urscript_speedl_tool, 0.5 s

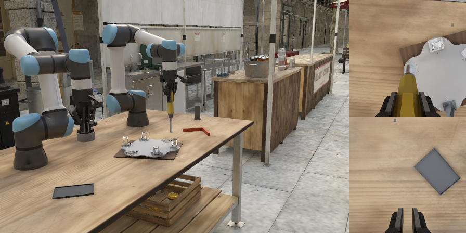R -364 344 1349, 0 100 0, -51 0 -86, 12. L -28 321 1824, 1 100 1, -44 1 -90, 29. Camera 576, 0 23 97, 100 2 0

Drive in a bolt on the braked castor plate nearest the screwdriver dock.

speedl(in_tool([0.000, 0.000, 0.000, 0.00, 0.00, 0.00]), a=5) # right
rq_move(219) # right
speedl(in_tool([-0.002, 0.000, 0.063, 0.00, 0.00, 0.00]), a=5) # left
rq_move(209) # left
